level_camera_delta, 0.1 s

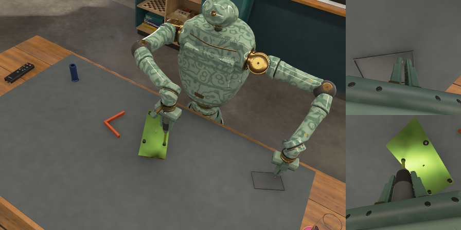R 61 959 864, 1 100 1, -85 0 52, 33. L 622 1137 763, 0 100 -1, 93 0 -38, 8. Base. Camera 1930, 7 71 70, 100 -9 0

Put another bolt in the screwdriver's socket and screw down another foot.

R500505500500500499490 L500500500500500500501
